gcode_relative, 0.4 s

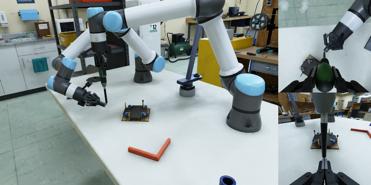R 553 -97 826, -69 57 -43, 64 77 0, 0. L 532 -80 1010, -1 -1 -100, -7 -100 1, 36. Camera 917 860 1295, -50 -78 -38, -83 55 -5

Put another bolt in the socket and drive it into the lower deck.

T2 G91 G1 X0.4 Y0.2 Z0.6 A-0.1 B0.1 C2.0 S26.4
